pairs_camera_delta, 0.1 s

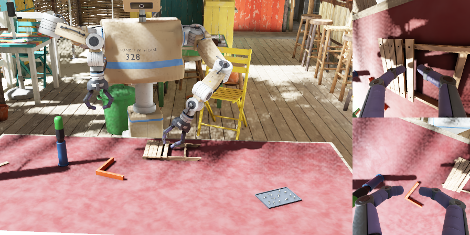R -348 -35 1711, -1 93 37, 98 -7 19, 27, tips 0 -22 130, 0 21 130. L -34 125 1811, -51 79 35, 86 48 16, 24, tips 0 21 146, 0 -20 147. Base. Camera 828, 0 -93 -37

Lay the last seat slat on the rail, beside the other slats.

R: position x=+0 y=+0 z=+0 rotation rx=+0.1 ry=+0.0 rz=+0.1 grip=-1 thumb thumb_x=+0 thumb_y=+0 thumb_z=+0 index index_x=+0 index_y=+1 index_z=+0 | L: position x=+4 y=-8 z=-5 rotation rx=+3.0 ry=-4.7 rz=-2.2 grip=+1 thumb thumb_x=+0 thumb_y=+1 thumb_z=+0 index index_x=+0 index_y=+0 index_z=+0
